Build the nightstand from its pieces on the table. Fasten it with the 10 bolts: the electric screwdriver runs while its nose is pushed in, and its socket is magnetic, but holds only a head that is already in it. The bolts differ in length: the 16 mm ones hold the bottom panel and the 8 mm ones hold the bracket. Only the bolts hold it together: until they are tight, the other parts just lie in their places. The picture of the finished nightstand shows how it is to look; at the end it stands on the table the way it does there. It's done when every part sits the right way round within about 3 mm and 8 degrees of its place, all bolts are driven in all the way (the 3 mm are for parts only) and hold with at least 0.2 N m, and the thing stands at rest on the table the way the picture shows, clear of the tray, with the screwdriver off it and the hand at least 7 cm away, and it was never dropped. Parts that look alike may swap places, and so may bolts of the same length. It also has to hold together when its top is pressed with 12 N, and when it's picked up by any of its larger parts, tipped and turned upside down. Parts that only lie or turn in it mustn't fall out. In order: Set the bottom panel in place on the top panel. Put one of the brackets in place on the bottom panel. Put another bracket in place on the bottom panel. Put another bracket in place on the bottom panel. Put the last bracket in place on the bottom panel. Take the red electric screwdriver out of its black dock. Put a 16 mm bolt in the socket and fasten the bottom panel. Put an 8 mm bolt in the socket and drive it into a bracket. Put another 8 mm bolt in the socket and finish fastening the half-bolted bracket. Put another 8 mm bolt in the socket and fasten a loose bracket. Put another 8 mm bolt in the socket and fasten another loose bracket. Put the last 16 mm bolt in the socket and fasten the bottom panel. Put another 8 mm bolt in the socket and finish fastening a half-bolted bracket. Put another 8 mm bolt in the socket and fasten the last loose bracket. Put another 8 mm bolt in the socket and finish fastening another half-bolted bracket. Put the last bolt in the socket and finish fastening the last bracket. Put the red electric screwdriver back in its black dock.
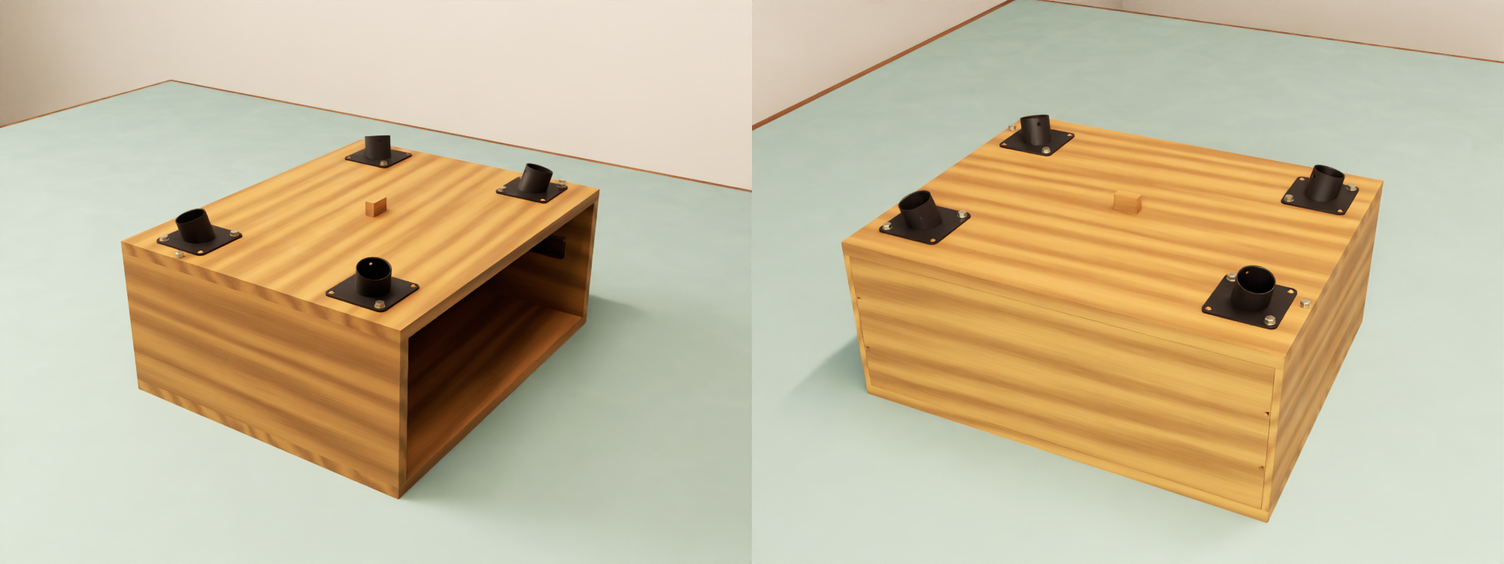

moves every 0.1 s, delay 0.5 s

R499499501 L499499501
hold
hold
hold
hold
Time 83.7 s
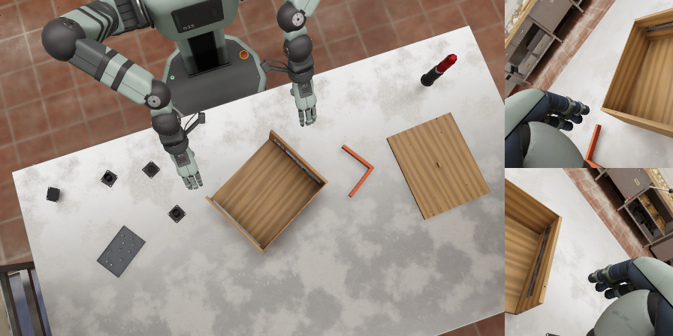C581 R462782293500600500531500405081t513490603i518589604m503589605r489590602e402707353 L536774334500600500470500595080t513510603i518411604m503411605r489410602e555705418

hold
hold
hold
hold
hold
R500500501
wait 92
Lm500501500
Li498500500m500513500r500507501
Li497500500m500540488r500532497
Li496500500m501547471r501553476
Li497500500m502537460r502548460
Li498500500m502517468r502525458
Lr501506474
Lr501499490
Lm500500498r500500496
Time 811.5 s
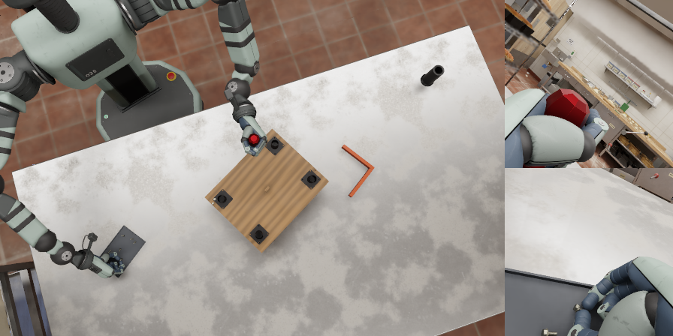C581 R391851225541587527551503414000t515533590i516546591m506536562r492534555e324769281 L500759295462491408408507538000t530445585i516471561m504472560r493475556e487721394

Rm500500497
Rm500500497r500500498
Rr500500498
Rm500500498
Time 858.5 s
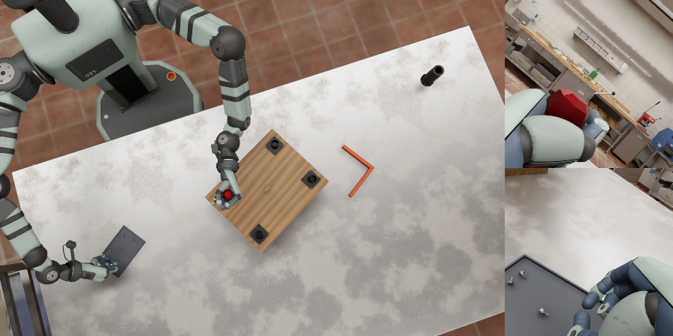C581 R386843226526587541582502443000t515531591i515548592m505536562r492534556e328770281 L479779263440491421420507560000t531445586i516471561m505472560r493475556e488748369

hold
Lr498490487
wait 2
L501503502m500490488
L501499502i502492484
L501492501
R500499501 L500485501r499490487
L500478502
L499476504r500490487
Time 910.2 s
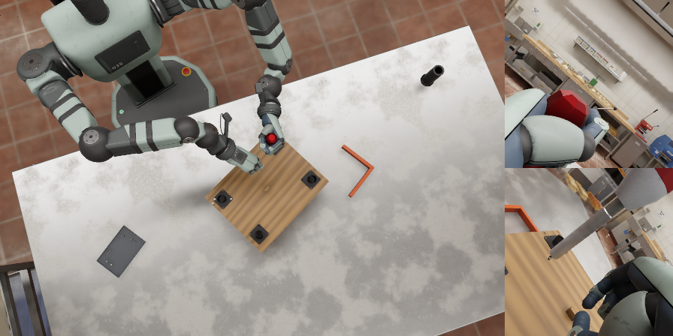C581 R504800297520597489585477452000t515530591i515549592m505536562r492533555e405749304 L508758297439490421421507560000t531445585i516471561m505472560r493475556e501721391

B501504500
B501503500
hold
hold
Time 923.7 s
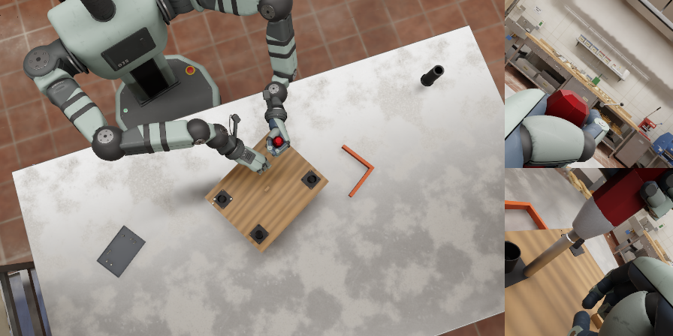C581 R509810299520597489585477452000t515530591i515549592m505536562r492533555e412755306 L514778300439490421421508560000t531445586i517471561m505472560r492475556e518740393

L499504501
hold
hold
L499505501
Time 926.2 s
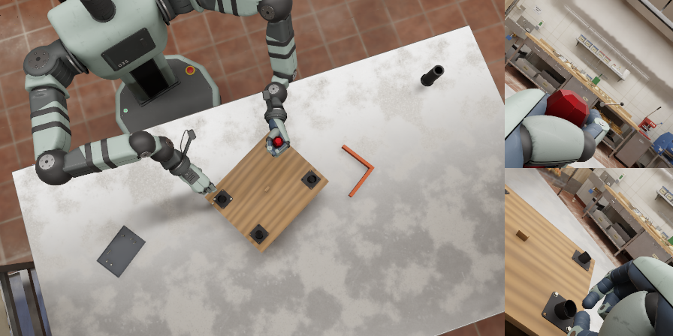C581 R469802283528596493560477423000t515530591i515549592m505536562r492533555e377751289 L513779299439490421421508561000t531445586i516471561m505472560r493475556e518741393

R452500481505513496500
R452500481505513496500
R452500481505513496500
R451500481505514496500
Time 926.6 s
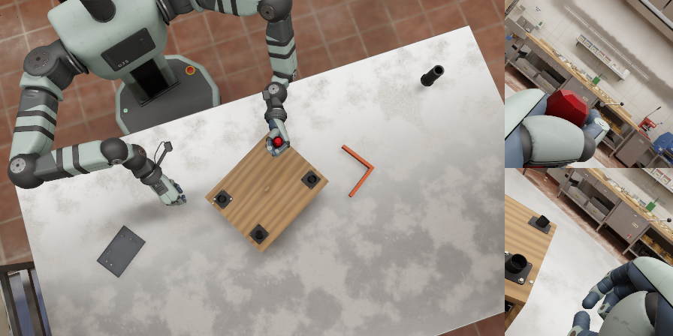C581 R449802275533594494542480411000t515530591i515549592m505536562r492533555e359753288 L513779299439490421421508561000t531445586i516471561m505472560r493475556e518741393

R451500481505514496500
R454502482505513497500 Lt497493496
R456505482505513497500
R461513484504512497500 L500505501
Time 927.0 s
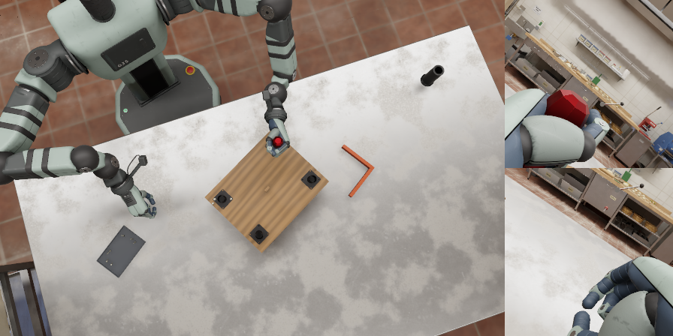C581 R428802266537593494523485404000t515530591i515549592m505536562r492533555e340754292 L513779299439491421421508561000t531445586i516471561m505472560r493475556e518741393

R468523488504511497500
R475534491504510497500
R482542492503509497500
R485547493503509497500
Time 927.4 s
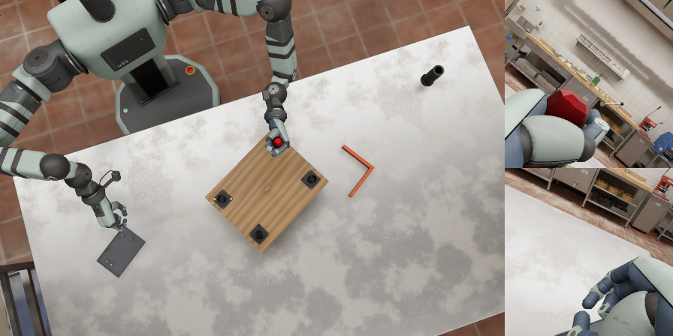C581 R407803258541591493502492400000t515530591i515549592m505536562r492533555e324757299 L513779299439491421421508561000t531445586i516471561m505472560r493475556e518741393

R485549494503509498500
R486545495502509498500
R488541496502508498500
R491532497502506498500
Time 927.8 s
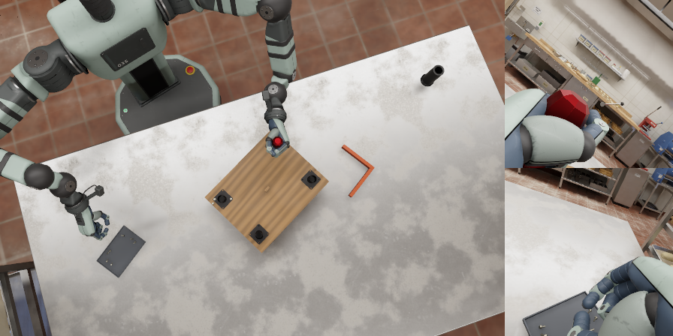C581 R394810253544589492487498401000t515530591i515549592m505536562r492533555e314762306 L513779299439491421421508560000t530445586i516471561m505472560r493475556e518741393

R494521499501504498500
R497512500
hold
R500500501
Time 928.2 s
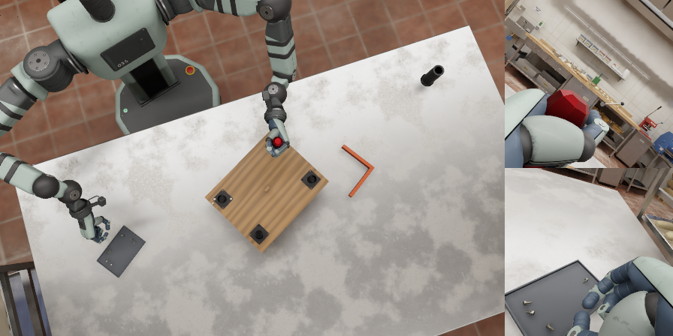C581 R386832249546588490472504404000t515530591i515549592m505536562r492533555e313767307 L513779299439491421421508560000t530445586i516471561m505472560r493475556e518741393

hold
Lt498493495
hold
hold
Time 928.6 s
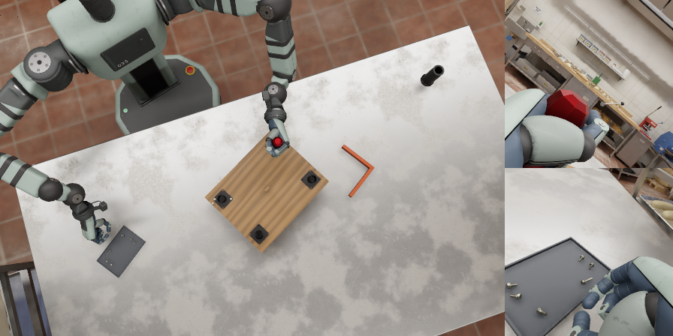C581 R383843248548587489466506406000t515530591i515549592m505536562r492533555e313769307 L513779299439491421421508560000t530445586i516471561m505472560r493475556e518741393

hold
hold
hold
Lt498494496
Li502492484
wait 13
Li501492484
hold
hold
hold
hold
hold
hold
hold
hold
hold
Lr500490487
hold
hold
Lt499494497
Lr499490487
hold
hold
hold
Lm499490489
hold
hold
Lt498493496
Lm500490489
hold
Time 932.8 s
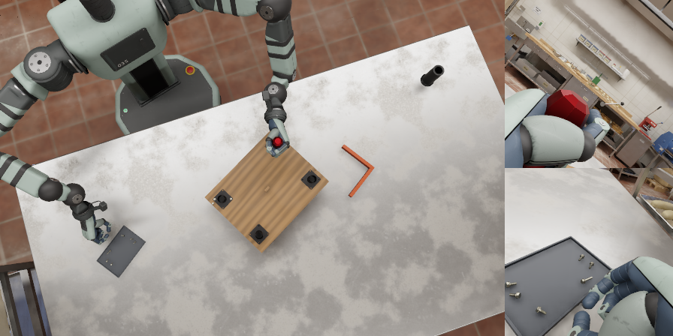C581 R383843248548587489466506406000t515530591i515549592m505536562r492533555e313769307 L513779299439491421421508560000t531445586i516471561m505472560r493475556e518741393

Lt497493495r499490487
hold
hold
hold
Li502492484
hold
hold
hold
Lt498494497
hold
hold
hold
Lm500490489
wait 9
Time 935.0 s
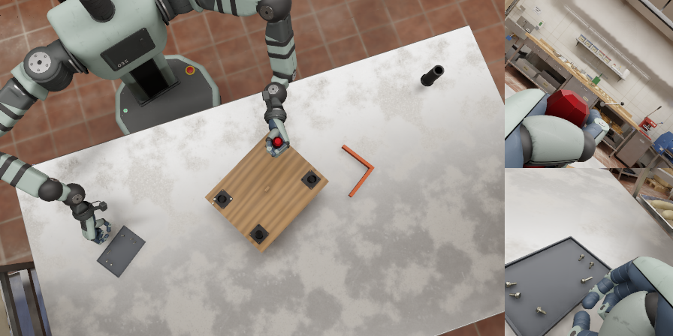C581 R383843248548587489466506406000t515530591i515549592m505536562r492533555e313769307 L513779299439491421421508560000t531445586i517471561m505472560r493475556e518741393

hold
Lr498490487
hold
hold
Lt498493495
Li501492483r499490487
hold
Lt498494496
hold
hold
Lr500490487
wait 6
Lt498494497
Lr499490488
hold
hold
hold
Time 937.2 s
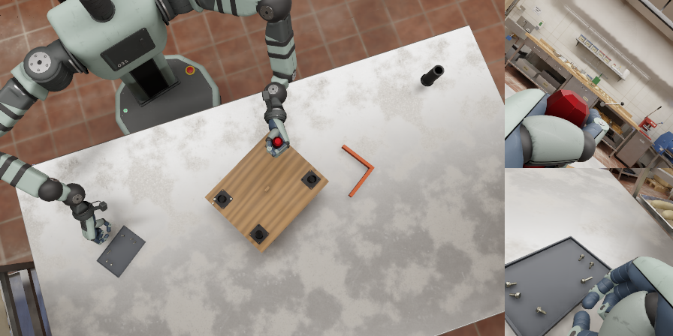C581 R383843248548587489466506406000t515530591i515549592m505536562r492533555e313769307 L513779299439491421421508560000t531445585i516471560m505472560r493475556e518741393

Li502492484
Lt497494496
hold
hold
hold
hold
Li501492484
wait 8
Lt498494497
hold
hold
hold
hold
hold
Li502492484
hold
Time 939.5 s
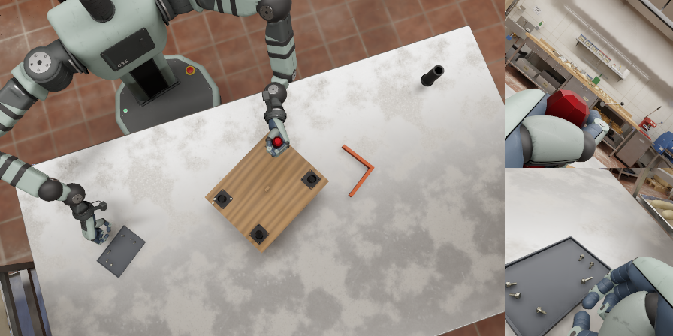C581 R383843248548587489466506406000t515530591i515549592m505536562r492533555e313769307 L513779299439491421421508561000t530445586i516471560m505472560r493475556e518741393

Lm500490490
Lt498494496
hold
hold
hold
hold
Lt498494496
hold
hold
hold
hold
hold
hold
hold
hold
hold
Lr498490488
Li501492484
hold
hold
Lr499490488
hold
hold
Lm499490489
Lr500490488
hold
hold
hold
hold
hold
Lm500490489
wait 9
Lr499490488
hold
hold
hold
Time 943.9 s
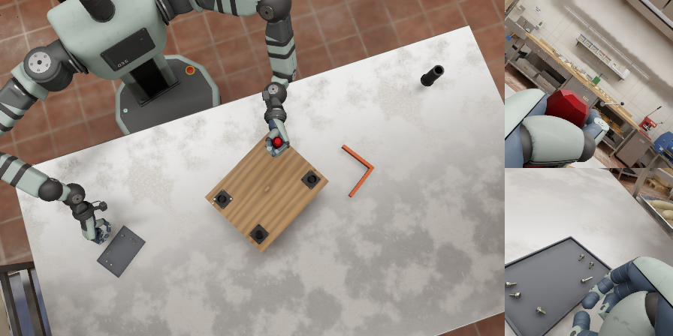C581 R383843248548587489466506406000t515530591i515549592m505536562r492533555e313769307 L513779299439491421421508561000t531445585i516471560m504472560r493475556e518741393

hold
hold
hold
Lm500490490
hold
hold
hold
hold
hold
hold
hold
Lm500490489
hold
hold
hold
Lr498490487
Li502492485
hold
hold
hold
Lr499490488
hold
hold
Lr500490487
hold
hold
hold
hold
hold
hold
hold
hold
hold
hold
hold
hold
hold
hold
Li501491484r499490488
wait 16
Lr498490487
hold
hold
hold
Lm499490489
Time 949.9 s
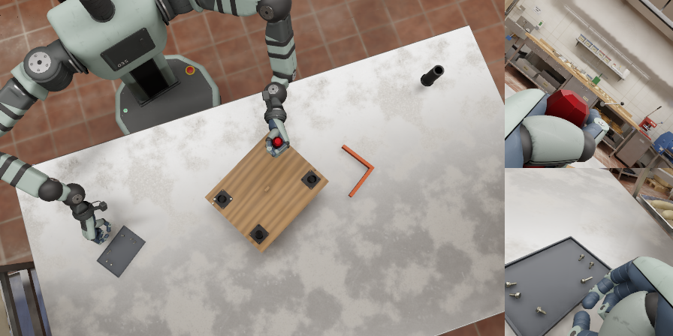C581 R383843248548587489466506406000t515530591i515549592m505536562r492533555e313769307 L513779299439491421421508561000t531445585i516471560m505472560r493475556e518741393

Lr499490488
hold
hold
Lr500490488
hold
hold
hold
hold
Lm500490490
hold
hold
hold
hold
Lm500490489
Li502492485
hold
hold
hold
hold
hold
hold
hold
hold
Lr499490487
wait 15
L500504502
L500502502
L500501501
L500500502
L500500502
Li501491484
hold
hold
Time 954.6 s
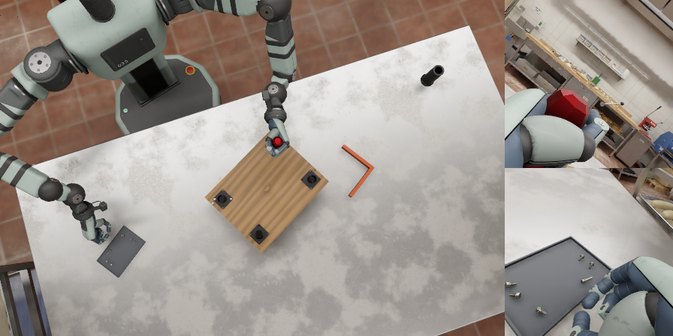C581 R383843248548587489466506406000t515530591i515549592m505536562r492533555e313769307 L513779299439491421421508561000t531445585i517471561m505472560r493475556e518741393

hold
hold
hold
hold
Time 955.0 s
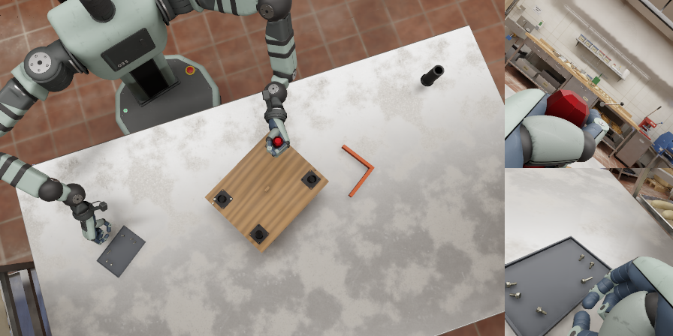C581 R383843248548587489466506406000t515530591i515549592m505536562r492533555e313769307 L513778299439491421421508561000t531445585i516471560m505472560r493475556e518740394

hold
L500500501
hold
Lt498494496
L499500502
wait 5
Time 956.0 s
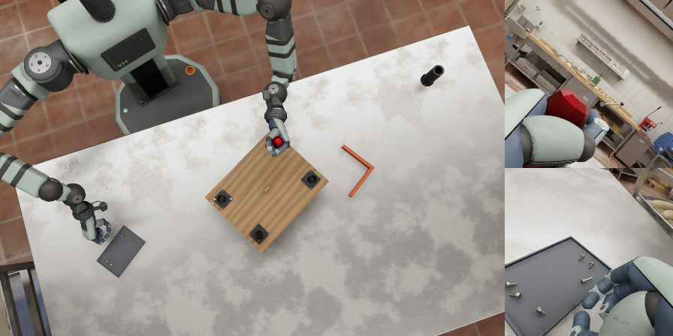C581 R383843248548587489466506406000t515530591i515549592m505536562r492533555e313769307 L513778299439491421421508561000t531445585i516471560m505472560r493475556e518740394

L500501501
L500502501
L500503501
L500503501
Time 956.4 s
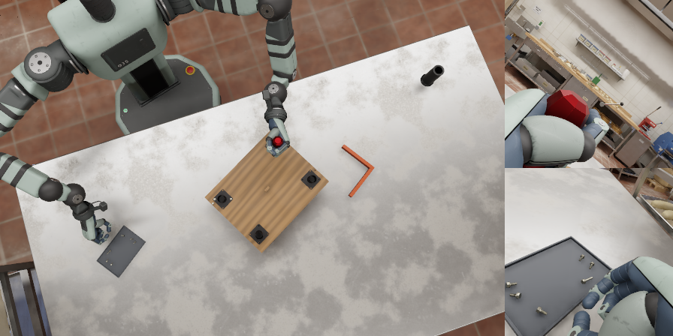C581 R383843248548587489466506406000t515530591i515549592m505536562r492533555e313769307 L513778299439491421421508561000t530445585i516471560m505472560r493475556e518740394

L500503501
L500504501
hold
Li502492484
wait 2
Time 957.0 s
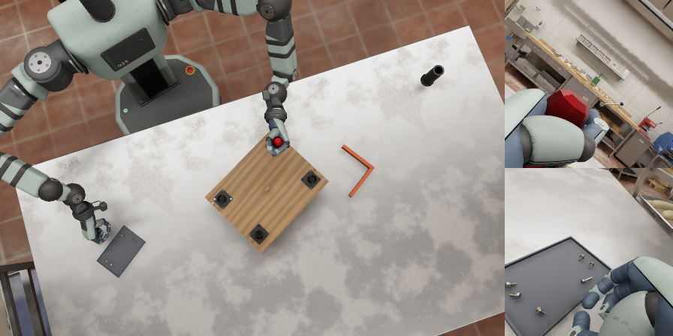C581 R383843248548587489466506406000t515530591i515549592m505536562r492533555e313769307 L513778299439491421421508561000t530445585i516471560m505472560r493475556e518741394

hold
L500503502
L500504502
hold
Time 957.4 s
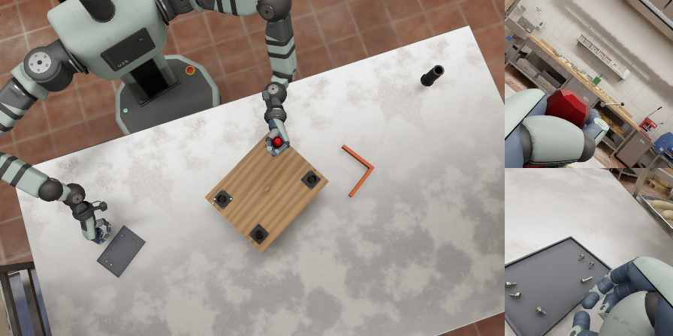C581 R383843248548587489466506406000t515530591i515549592m505536562r492533555e313769307 L513779299439491421421508560000t530445585i516471561m505472560r493475556e518741393

hold
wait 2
L500504501
hold
hold
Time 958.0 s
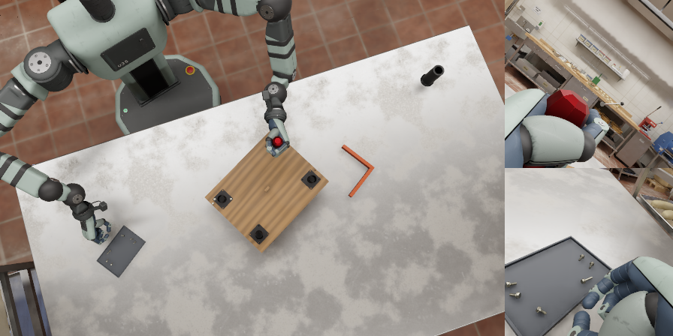C581 R383843248548587489466506406000t515530591i515549592m505536562r492533555e313769307 L513779299439491421421508561000t531445585i516471561m505472560r493475556e518741393

hold
Lt498493496
hold
hold
hold
hold
Lm501490489
hold
hold
Lm500490489r498490487
hold
hold
hold
Lm499490489
Li501492484r499490487
hold
hold
Lr500490487
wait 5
Lm500490489
